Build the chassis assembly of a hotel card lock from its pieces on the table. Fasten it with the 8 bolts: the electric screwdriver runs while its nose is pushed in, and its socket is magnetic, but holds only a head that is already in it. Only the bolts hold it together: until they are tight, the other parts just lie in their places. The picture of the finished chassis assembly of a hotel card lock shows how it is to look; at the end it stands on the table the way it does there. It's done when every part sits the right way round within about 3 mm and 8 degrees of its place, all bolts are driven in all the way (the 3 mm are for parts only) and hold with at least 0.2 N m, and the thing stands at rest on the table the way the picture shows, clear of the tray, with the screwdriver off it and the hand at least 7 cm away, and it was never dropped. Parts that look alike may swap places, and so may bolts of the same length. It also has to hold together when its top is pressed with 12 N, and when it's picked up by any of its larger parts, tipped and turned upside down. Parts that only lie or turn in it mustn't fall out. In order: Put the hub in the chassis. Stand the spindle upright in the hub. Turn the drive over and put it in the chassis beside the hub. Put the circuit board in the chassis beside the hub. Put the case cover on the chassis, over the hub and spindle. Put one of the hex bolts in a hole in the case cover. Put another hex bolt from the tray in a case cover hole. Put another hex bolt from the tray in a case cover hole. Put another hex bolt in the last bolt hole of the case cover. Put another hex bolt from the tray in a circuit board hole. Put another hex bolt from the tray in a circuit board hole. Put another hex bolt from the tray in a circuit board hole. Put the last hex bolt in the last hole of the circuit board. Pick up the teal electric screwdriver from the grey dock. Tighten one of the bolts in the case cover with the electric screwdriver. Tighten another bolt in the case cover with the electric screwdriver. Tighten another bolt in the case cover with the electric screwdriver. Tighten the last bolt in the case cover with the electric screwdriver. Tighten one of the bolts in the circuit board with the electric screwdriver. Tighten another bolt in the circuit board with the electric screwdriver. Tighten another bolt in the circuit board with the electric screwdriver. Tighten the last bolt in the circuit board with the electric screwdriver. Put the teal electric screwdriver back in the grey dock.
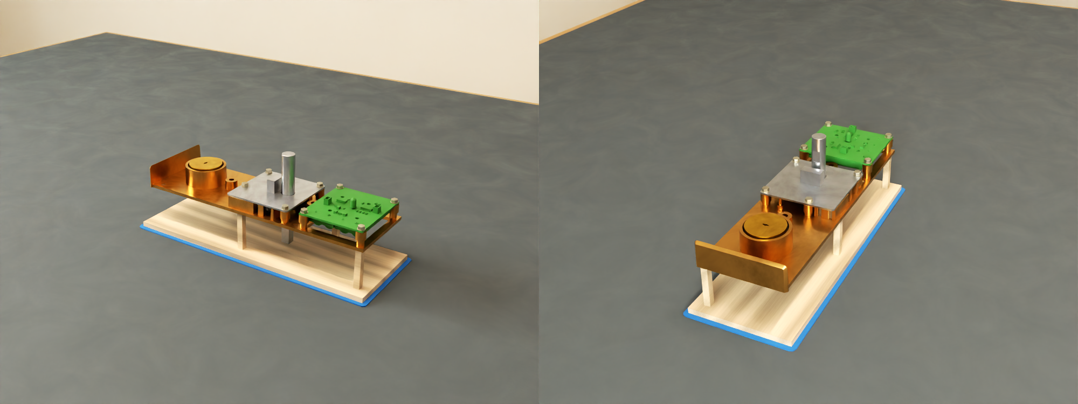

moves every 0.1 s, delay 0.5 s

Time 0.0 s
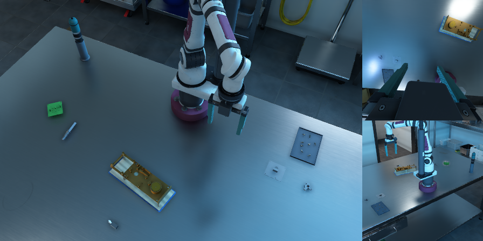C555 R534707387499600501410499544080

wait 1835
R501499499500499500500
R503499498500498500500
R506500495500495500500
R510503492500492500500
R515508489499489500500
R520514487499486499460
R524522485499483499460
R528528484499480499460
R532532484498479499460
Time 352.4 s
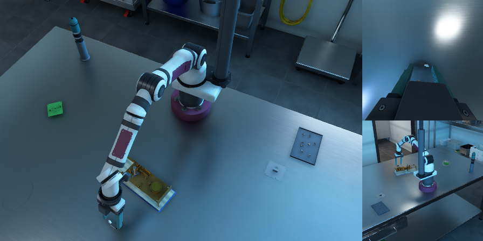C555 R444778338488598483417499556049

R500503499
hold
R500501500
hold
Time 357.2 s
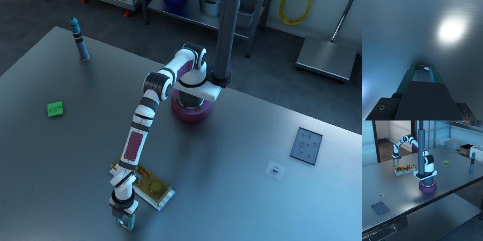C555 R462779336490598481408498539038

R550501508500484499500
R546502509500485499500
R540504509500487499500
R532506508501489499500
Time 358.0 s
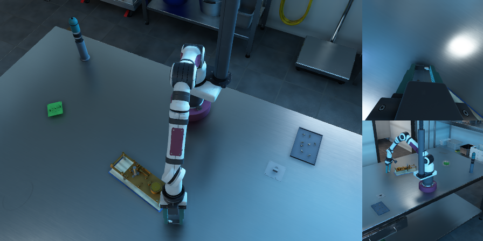C555 R502780341499598479400498498038

R502503501
hold
hold
hold
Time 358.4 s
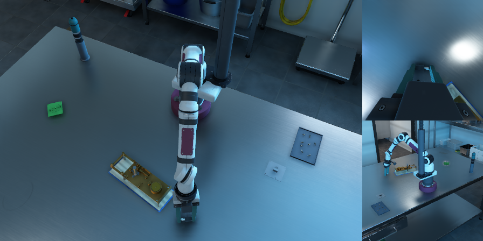C555 R508783342502598479400500490038

hold
hold
hold
hold
hold
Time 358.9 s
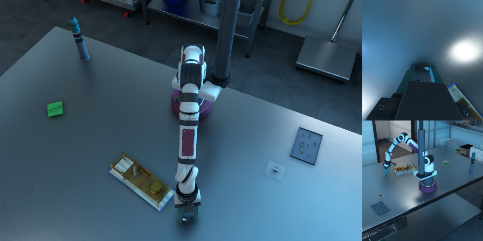C555 R508783343502598479400500490038

hold
R500500500500500500514
R500500500500500500511
hold
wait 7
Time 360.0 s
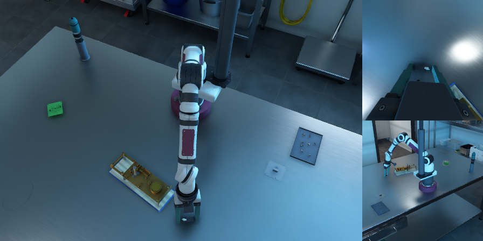C555 R508783343502598479400500490050

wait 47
R500499500
R500497499
R500493499500501501500
R500489500500504502500
R500486500500509503500
R501485499501513504485
R501488500501519506500
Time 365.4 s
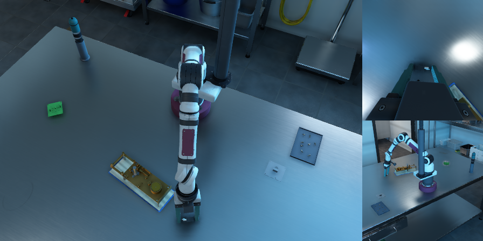C555 R508782342502598479400500490049

R502492500500525508500
R502495500498530510500
R501497500496533511500
R501498500494534512500
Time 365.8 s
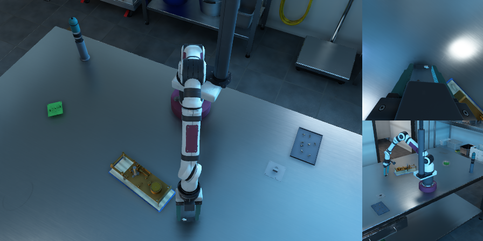C555 R508777342494598480400495505041

R502499501492534512500
R502499501489533513500
R502499500487532513500
R502499500486531513500
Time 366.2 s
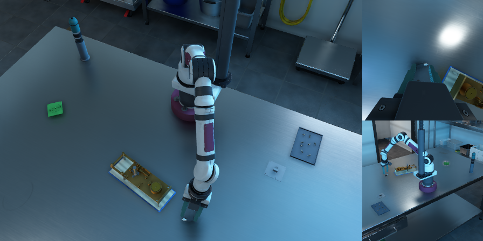C555 R509775342475596484410484540034

R502499500485529513500
R502501500485525513500
R502503500486521511500
R502504501488516509500
